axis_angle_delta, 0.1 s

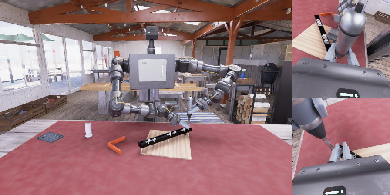R 381 206 74, 30 83 -47, 94 -34 0, 11. L 354 222 174, -7 -87 -48, -100 8 0, 35. Base. Camera 1359 -188 527, -96 11 -24, 11 99 0

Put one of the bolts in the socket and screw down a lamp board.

right position: 0.0 -0.1 -0.6; rotation: -1.00 0.08 -0.02 1.0
left position: 0.1 0.1 -0.3; rotation: 0.94 0.26 0.20 0.1; gripper: 0.0
base: 0.0 0.0 0.0
